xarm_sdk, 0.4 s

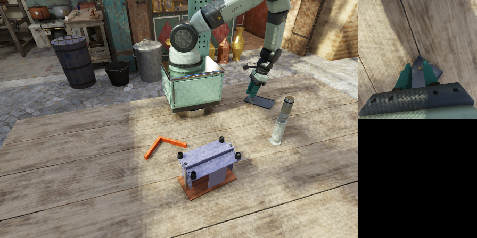R 41 328 54, -4 -26 -96, -99 16 0, 31. Camera 873 -291 618, -77 20 -60, 27 96 -3
arm.set_servo_cartesian([40.9, 327.7, 53.8, -179.9, -15.4, -99.2])
arm.set_gripper_position(280)

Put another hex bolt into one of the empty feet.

arm.set_servo_cartesian([38.6, 326.7, 33.2, -179.9, -15.1, -99.2])
